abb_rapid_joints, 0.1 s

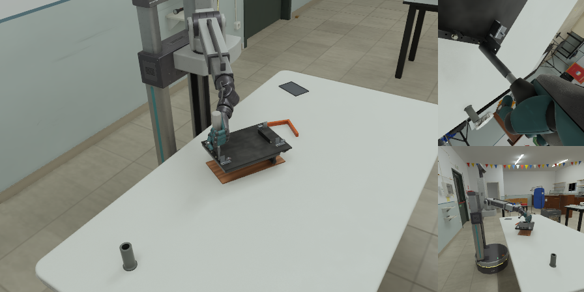R joints 46 79 106 -61 -29 -35, 477 -623 210, -33 -92 -19, 88 -23 -41, 0, tips 36 65 102, 19 31 73, 6 29 74, -8 26 68, -21 27 68. Torso joints 675. Base. Camera 1290 -1649 1103, -49 66 -57, 82 56 -4
MoveAbsJ [45.9,79.4,106.3,-60.8,-28.9,-35.0], vmax, fine, tool0;
g_MoveTo 0.0;
Set_thumb [36.2,65.3,101.5];
Set_index [18.9,31.5,73.4];
Set_middle [5.7,28.7,73.8];
Set_ring [-8.3,26.0,68.3];
Set_little [-20.8,27.2,67.7];
Set_torso [675.0];
Set_base [0.0,0.0,0.0];

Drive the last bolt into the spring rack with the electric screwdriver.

MoveAbsJ [45.9,79.6,106.6,-59.9,-29.0,-35.6], vmax, fine, tool0;
Set_thumb [34.2,70.3,99.5];
Set_index [19.2,30.4,67.6];
Set_middle [5.8,28.8,73.0];
Set_ring [-8.8,28.0,56.3];
Set_little [-16.6,28.3,51.8];
